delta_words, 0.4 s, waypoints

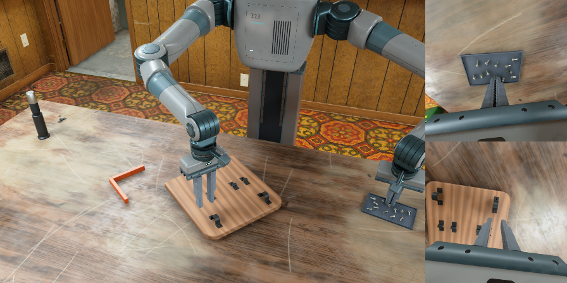R -33 779 821, 0 100 -1, -85 -1 -53, 27. L 549 839 875, 14 95 28, -89 -1 45, 3. Base. Camera 857, -1 57 82, 100 1 0

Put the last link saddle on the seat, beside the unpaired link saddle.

R left 104 up 3 away 126 cw 25 L down 1 tipaway 0 close 2 B500500500
